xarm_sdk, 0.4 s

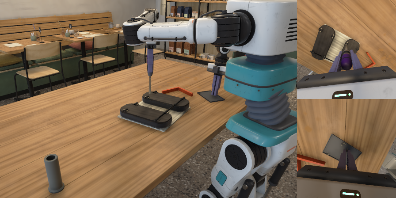R 406 -171 25, -3 14 -99, -98 -19 0, 6. L 521 205 205, 0 1 -100, 87 -50 0, 32. Base. Camera -483 880 565, 76 -51 -40, -55 -83 0
right.set_servo_cartesian([405.8, -171.2, 25.1, 180.0, 8.1, -79.2])
right.set_gripper_position(37)
left.set_servo_cartesian([520.6, 204.9, 204.7, -179.9, -0.6, 60.3])
left.set_gripper_position(212)
base.move(0.0, 0.0, 0.0)

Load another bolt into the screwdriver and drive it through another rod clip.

right.set_servo_cartesian([401.8, -164.7, 25.2, 180.0, 8.1, -62.8])
right.set_gripper_position(0)
left.set_servo_cartesian([520.5, 204.8, 205.6, -179.9, -0.6, 60.3])
left.set_gripper_position(0)
